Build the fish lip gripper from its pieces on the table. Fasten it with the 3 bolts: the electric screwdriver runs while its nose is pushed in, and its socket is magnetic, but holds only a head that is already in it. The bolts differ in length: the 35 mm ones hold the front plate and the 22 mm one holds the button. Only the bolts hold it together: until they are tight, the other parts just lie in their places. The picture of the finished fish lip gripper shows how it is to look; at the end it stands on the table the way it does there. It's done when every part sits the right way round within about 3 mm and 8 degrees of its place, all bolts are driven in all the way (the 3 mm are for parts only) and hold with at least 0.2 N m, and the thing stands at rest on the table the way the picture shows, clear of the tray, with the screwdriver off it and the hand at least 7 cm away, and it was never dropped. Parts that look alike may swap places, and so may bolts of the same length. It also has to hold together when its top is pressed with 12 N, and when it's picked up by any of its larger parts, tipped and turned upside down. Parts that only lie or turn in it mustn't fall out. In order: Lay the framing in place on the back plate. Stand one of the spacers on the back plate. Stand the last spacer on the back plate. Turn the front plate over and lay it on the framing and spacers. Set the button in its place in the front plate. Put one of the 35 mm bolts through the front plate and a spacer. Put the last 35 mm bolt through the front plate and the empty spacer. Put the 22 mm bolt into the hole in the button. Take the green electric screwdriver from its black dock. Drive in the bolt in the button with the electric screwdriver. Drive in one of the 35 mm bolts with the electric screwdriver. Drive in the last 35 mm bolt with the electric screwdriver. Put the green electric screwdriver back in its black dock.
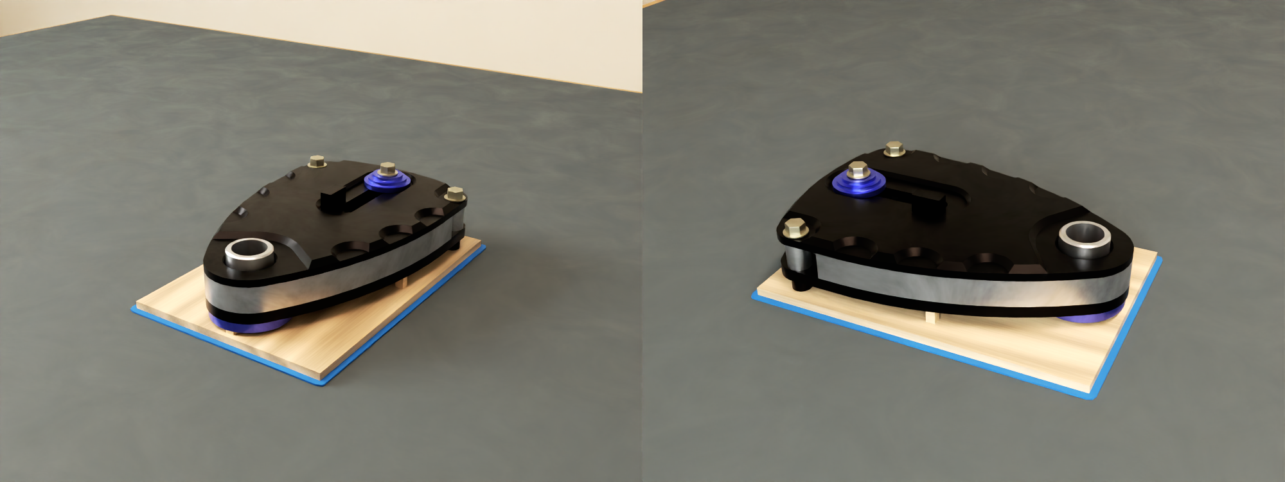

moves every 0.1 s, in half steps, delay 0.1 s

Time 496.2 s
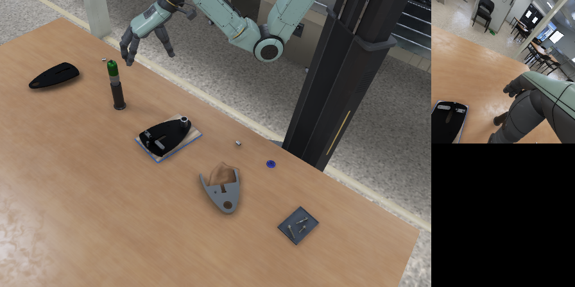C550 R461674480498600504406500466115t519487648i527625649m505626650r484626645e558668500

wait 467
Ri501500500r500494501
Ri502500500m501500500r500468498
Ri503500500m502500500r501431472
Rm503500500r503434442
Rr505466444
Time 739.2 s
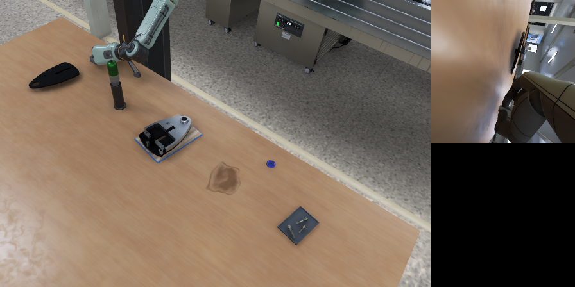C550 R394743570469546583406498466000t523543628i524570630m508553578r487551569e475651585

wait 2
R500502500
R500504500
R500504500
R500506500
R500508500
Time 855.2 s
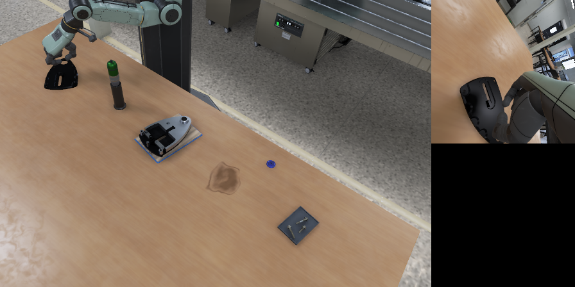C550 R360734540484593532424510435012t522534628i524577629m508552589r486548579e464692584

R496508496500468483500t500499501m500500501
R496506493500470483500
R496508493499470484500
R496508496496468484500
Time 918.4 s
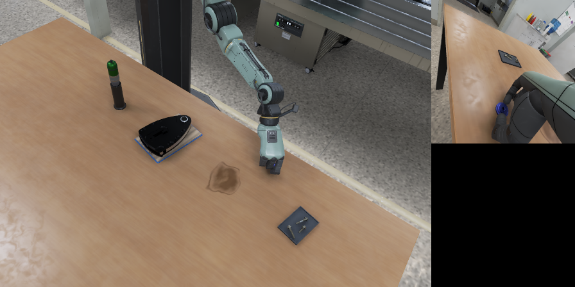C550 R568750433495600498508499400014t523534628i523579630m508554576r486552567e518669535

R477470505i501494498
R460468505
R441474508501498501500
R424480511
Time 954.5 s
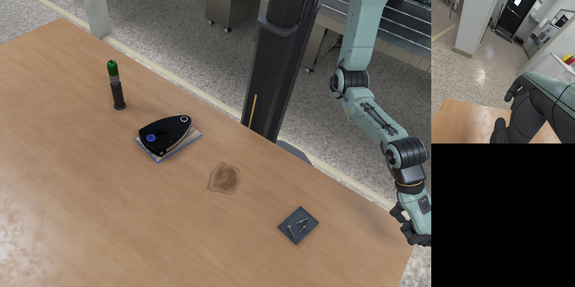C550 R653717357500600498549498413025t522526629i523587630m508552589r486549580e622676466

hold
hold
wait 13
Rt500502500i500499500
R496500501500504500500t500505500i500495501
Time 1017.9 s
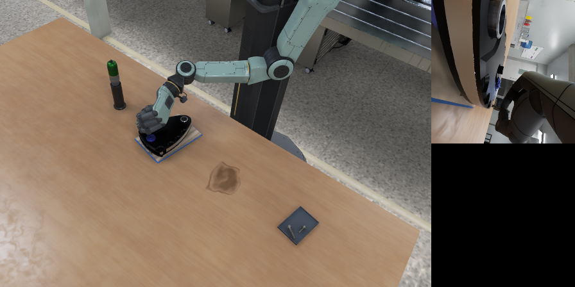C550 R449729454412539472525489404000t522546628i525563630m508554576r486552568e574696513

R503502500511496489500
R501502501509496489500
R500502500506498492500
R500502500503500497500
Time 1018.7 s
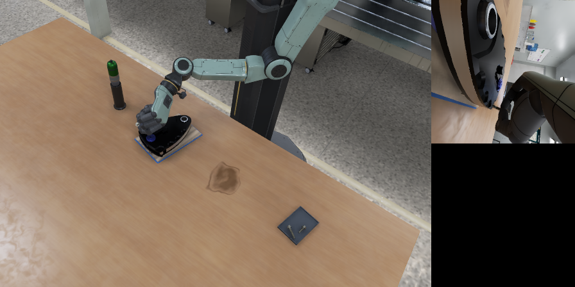C550 R449731454414543472528494404000t522546628i525563630m508554576r486552568e572696512

R504502501496500516500
R504502501494500514500
R504504501496500513500
R504504501497500514500
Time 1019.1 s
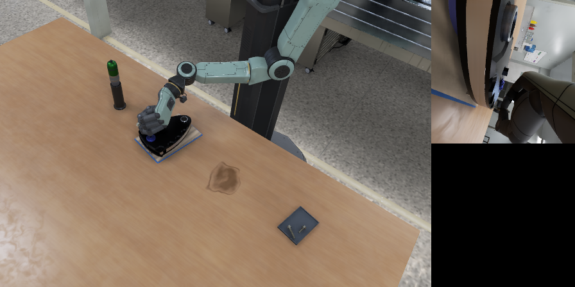C550 R450731454410533471528493404000t522546628i525563630m508554576r486552568e576697513

R504504501496500516500
R504504501496500513500
R504506501497500508500
R504504501499500507500
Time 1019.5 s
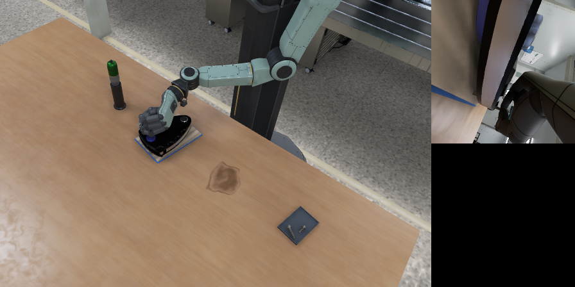C550 R451731455407523470529493405000t522546628i525563630m508554576r486552568e578697513

R503504500499500507500
hold
R500500500
hold
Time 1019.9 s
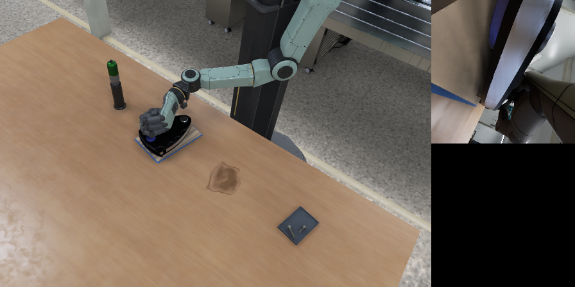C550 R451732455407520470529494405000t522546628i525563630m508554576r486552568e578697513

hold
hold
Rt501503499i501497498
Rt500501500i500499500
Rt500499500i500501500
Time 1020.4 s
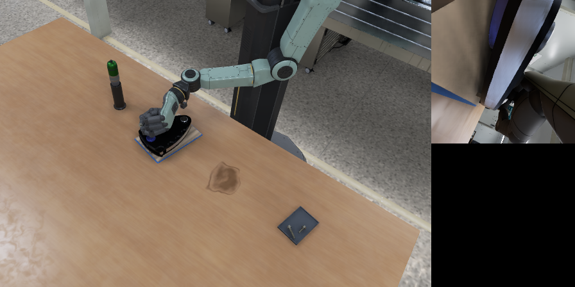C550 R451731455407520470529494405000t522546629i525564631m508554576r486552568e578697513

hold
Rt500498500i500501500
Rt500498500i500502500
Rt500495500i499505500
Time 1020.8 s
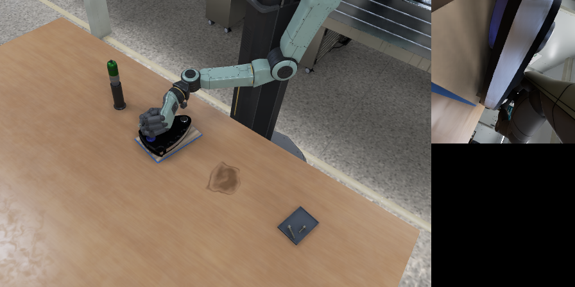C550 R451731455407520470529494405000t522544629i525565631m508554576r486552568e578697513

Rt500493500i499509500m500499506r500498505
Rt500495500m500498509r500499506
Rt500498500m500498509r500499506
Rt500501500m500500507r500499506
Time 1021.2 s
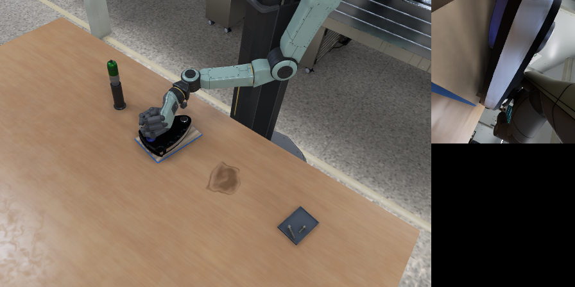C550 R451731455407520470529494405006t522538629i524574631m508552584r486550573e578697513

Rt500501500m500500505r500499505
Rr500499504
hold
R504496501
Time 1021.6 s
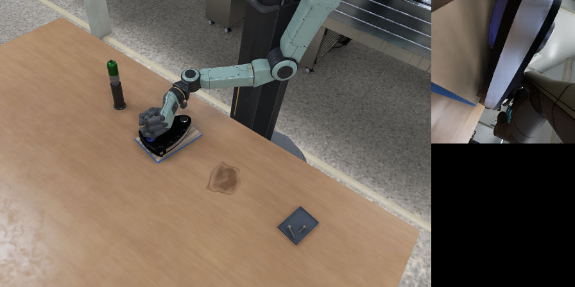C550 R451731455407520470529494405005t522539629i524574631m508552589r486549579e578697513

R511488503
R516478504501500496500
R517462503503500492500
R514454503503500489500
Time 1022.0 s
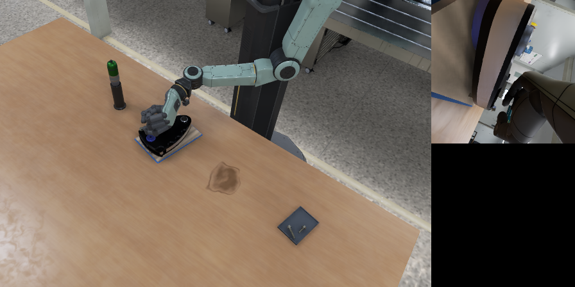C550 R454727455407524470529494404005t522539629i524574631m508552589r486549579e582698514

R511458503503500489500
R506468503502500490500
hold
R500496500
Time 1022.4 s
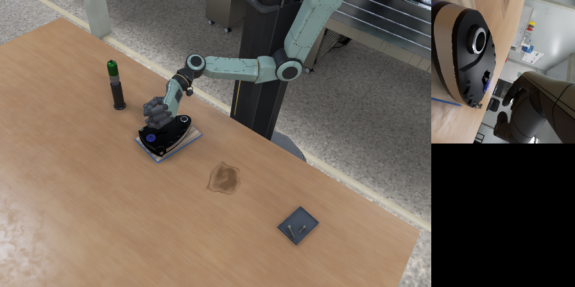C550 R456720456409530471528493404005t522539629i524574631m508552589r486549579e583698514

hold
hold
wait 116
R503500497501500499500t500499500i500501500
R510500493500502497500
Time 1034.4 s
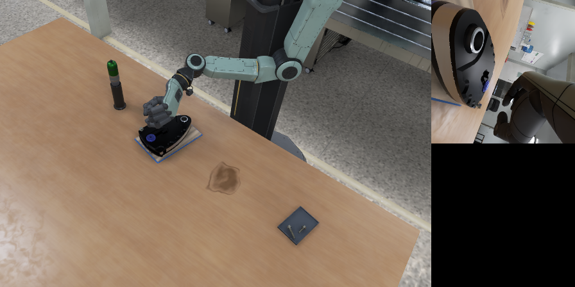C550 R456720456409531471529494404006t522539629i524574631m508552589r486549579e583698514

R521498485499506493500
R540500469494510486500
R556500460493512482500
R566500453493514479500
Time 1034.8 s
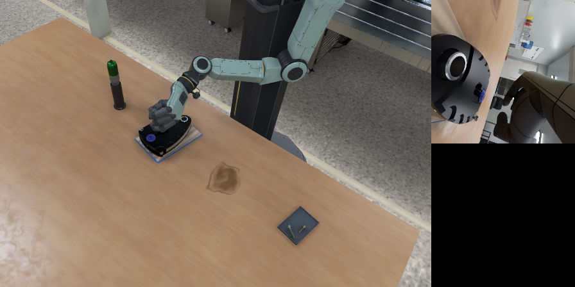C550 R464721450411539476521488403007t522538629i524575631m508552589r486549579e590699514

R568500450492516477500
R558500457492514480500
R546500466492510486500
R538502471493508487500
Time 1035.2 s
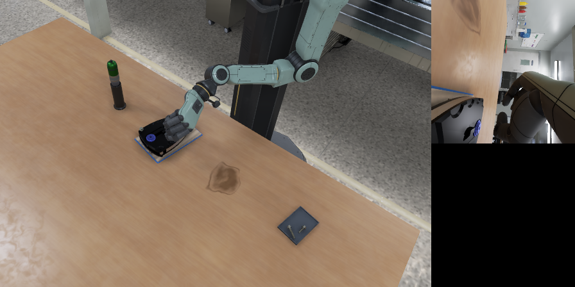C550 R476722441415551483508481402007t522538629i524575631m508552589r486549579e599700516

R537502472496508487500
R537500472496508487500
R538502473496508487500
R537502472496508487500
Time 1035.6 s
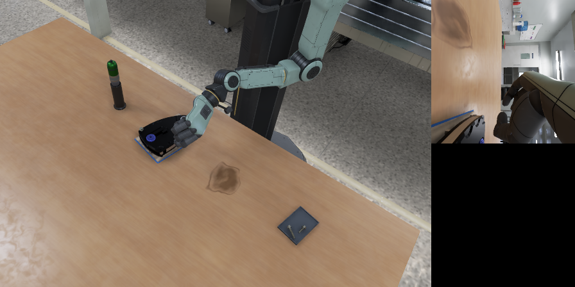C550 R485723436420559488499478402007t522538629i524575631m508552589r486549579e602700517

R537502472493508487500
R538502471493508487500
R538504471496508487500
R537502472496508487500
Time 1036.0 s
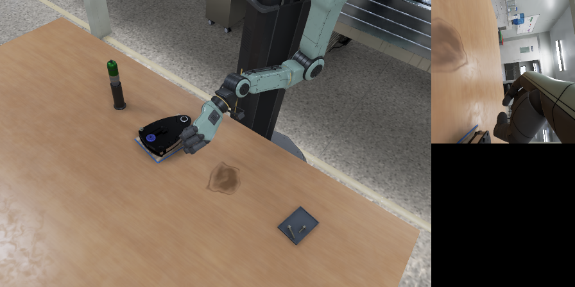C550 R493724430425566491490475404007t522538629i524575631m508552589r486549579e603700519

R536502473494508486500
R536502473494508486500
R537502472496508487500
R537502472496508487500
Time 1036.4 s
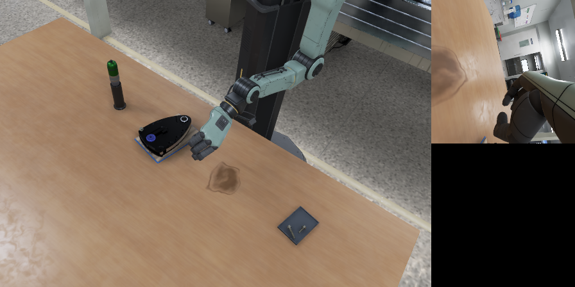C550 R501725424432573493481473406007t522538629i524575631m508552589r486549579e603700520

R540502469494510486500
R553506459493512482500
R566508450492514477500
R573510446490516473500
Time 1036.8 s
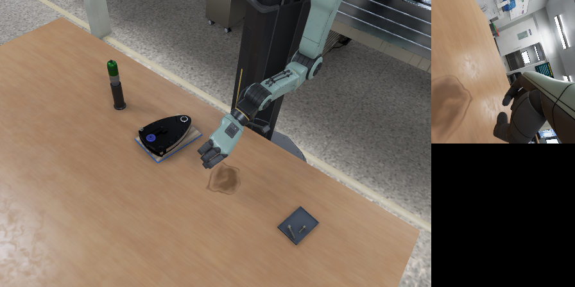C550 R513727416442581496468472409007t522538629i524575631m508552589r486549579e601700519

R574512444490518473500
R574512444490518473500
R574512444490518473500
R573512446490516473500
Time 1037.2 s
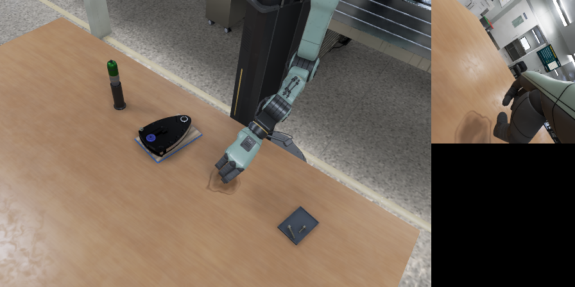C550 R530730404458591497450474417007t522538629i524575631m508552589r486549579e598700513

R574512447490516473500
R573514446492518472500
R573516446492518472500
R570516446490516473500
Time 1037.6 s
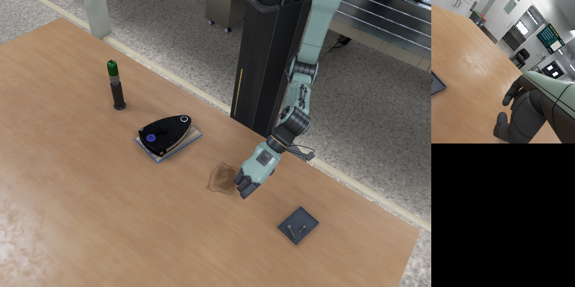C550 R548734392477597495434481427007t522538629i524575631m508552589r486549579e597699504

R571516447490516473500
R573516448490518473500
R573518448490518473500
R568520450492516474500
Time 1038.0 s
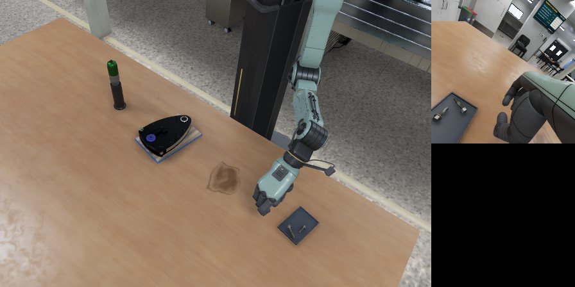C550 R565738380495599490422490438007t522538629i524575631m508552589r486549579e597698495

R563522453492514477500
R550524462493510482500
R534524475494508486500
R519518487
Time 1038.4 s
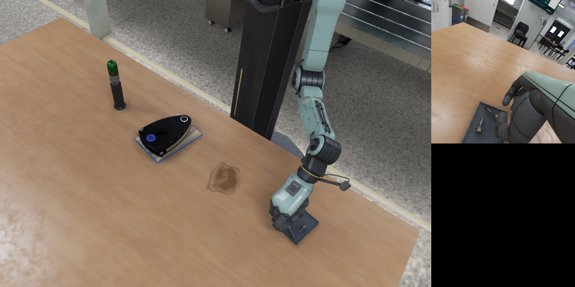C550 R577744372508599485416499446007t522538629i524575631m508552589r486549579e598696489

R507512496
R503506500499500499500
hold
R499500501
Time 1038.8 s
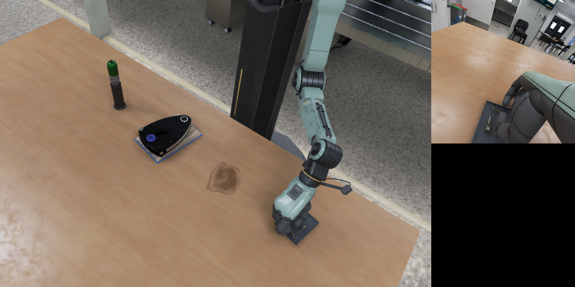C550 R578745371509598484415499447007t522538629i524575631m508552589r486549579e599696489

hold
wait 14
R500502500
R500506500
R501512499500502500500
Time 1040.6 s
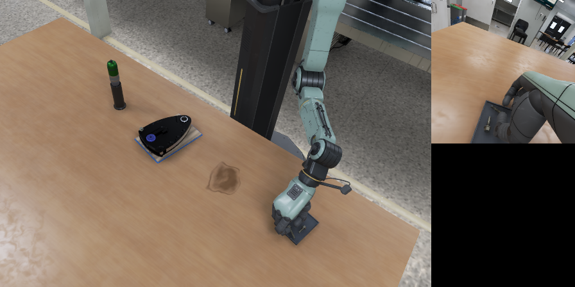C550 R578746371509598484415499447007t522538629i524575631m508552589r486549579e599696489

R501514499
R503514500
R501512501500502500500
R500510500
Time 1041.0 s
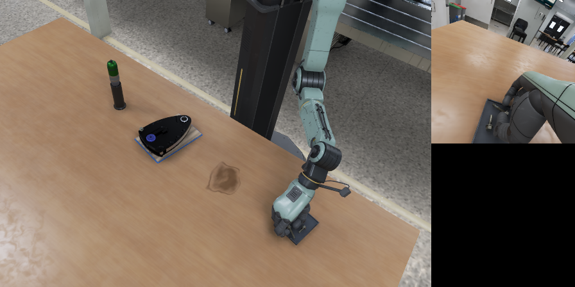C550 R578749371509598484415499448007t522538629i524575631m508552589r486549579e599696488

hold
R501506501i499501501
Rt500501500i499500501
Rt500505500i500496501
R501506501
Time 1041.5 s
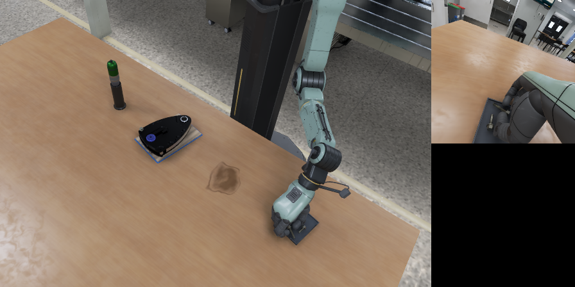C550 R578749371508598484414499448006t522538629i524574630m508552589r486549579e599696488

Ri500496501
Rt500503500i500496500
Ri500496500
Rt500503500i500496501
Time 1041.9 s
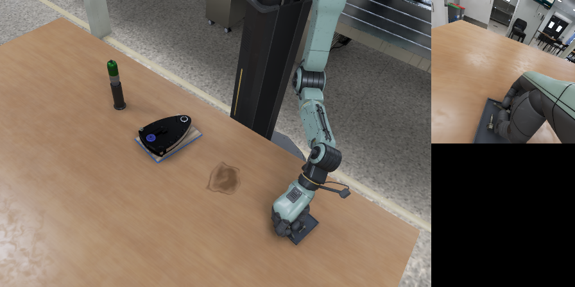C550 R578749371508598484414499448000t522543629i525568630m508552589r486549579e599696488

Rt500504500i500496501
Rt500504500i500496501
Rt500500499i500499499
Rt501502498i501498498m500500498r500500499
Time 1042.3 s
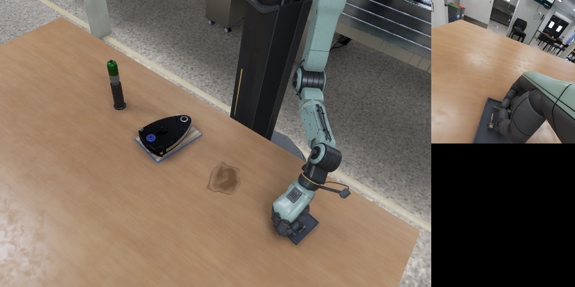C550 R578749371508598484414499448000t522546629i525565631m508552589r486549579e599696488

Rm500500496r500500496
Rt500504498i500497499
Rm500500496r500500496
Rt500503499m500500497r500501497
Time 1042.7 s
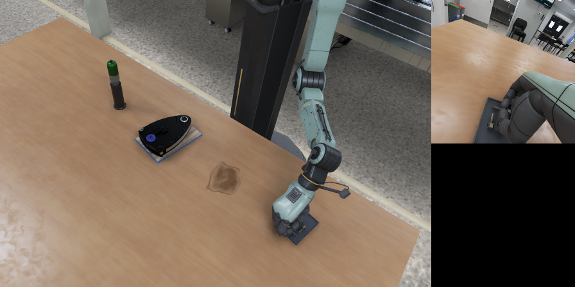C550 R578750371509598484414499448000t522546628i525564630m508552585r486549576e599696488

Rm500500497
Rm500501498r500501498
hold
hold
hold
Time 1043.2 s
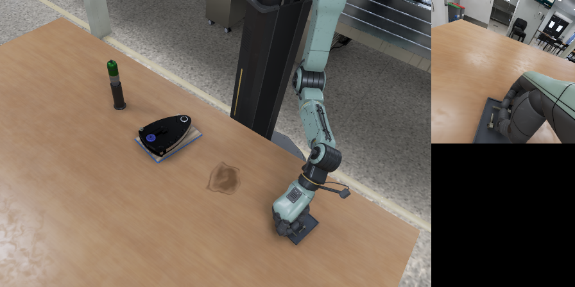C550 R578750371509598484414499448000t522546628i525564630m508553581r486550572e599696488

hold
hold
hold
hold
hold
hold
hold
hold
hold
hold
hold
hold
hold
hold
hold
Rt501503499
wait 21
R500502500
R500496500
R499488501
R491478506501498501500
R482468510504498504500t500504498i501496497m500500499r500500499
R466466519507496510500t500505498i501495497m500500498r500501498
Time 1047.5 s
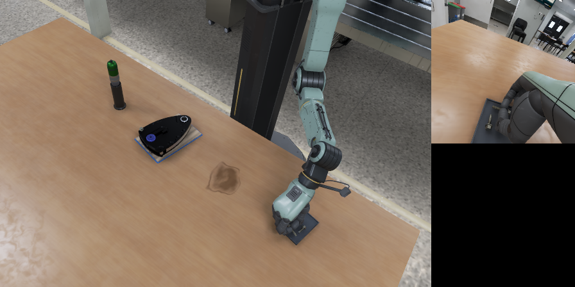C550 R576746372508599485415499448000t523546628i525565631m508553581r486550572e598696489

R450470529511492514500m500500497r500501498
R436474540514490517500i501494497m500500497r500501498
R426476545514490520500m500501497r500501498
R423480547515490521500
